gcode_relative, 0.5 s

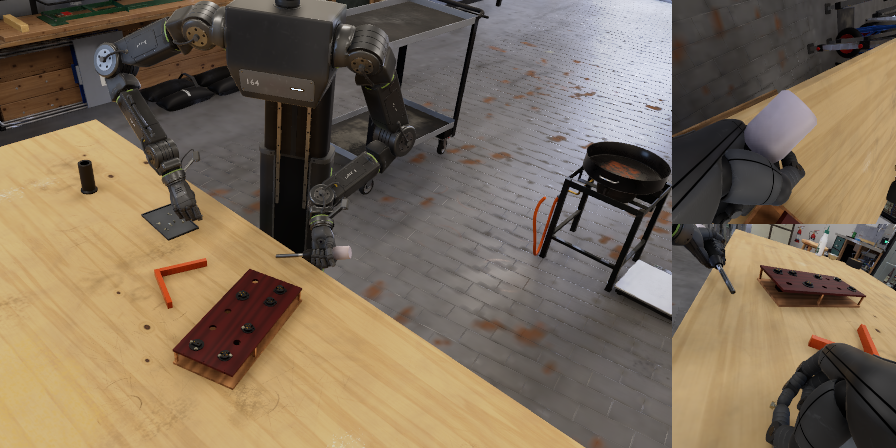R 234 -178 797, -20 32 -92, 86 51 -1, 0, tips 15 33 90, 16 44 91, 5 37 58, -8 35 52, -17 33 47. L 361 204 831, 99 3 12, -9 -43 90, 0, tips 29 -53 86, 17 -30 59, 5 -29 59, -8 -25 55, -18 -24 53. Base. Camera 1541 430 1787, -81 -14 -57, -22 97 8

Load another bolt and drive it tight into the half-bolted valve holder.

T1 G91 G1 X32.4 Y100.6 Z0.3 A0.0 B-0.1 C-14.4 S0.0
T1 M100 (index) -0.1 -1.8 -0.5
T2 G91 G1 X0.0 Y-5.8 Z-7.4 A-0.2 B0.2 C0.0 S0.0
T2 M100 (ring) 1.0 -0.8 0.8
T2 M100 (little) 1.2 -0.9 -0.2
